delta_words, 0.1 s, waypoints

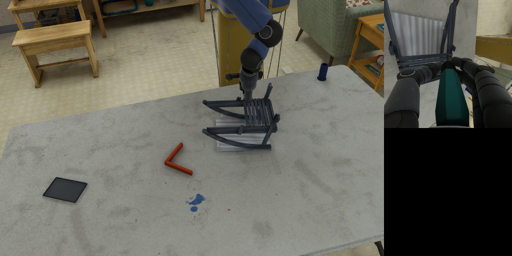R 167 805 1118, 2 86 51, 2 -51 86, 17, tips 0 -23 176, 15 16 177, -15 19 177. Base. Camera 1038, -5 66 75, 100 7 0

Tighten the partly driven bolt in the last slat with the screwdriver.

R up 20 near 40 tipnear 12 close 15t500520491i500484494m500483493 B500500500
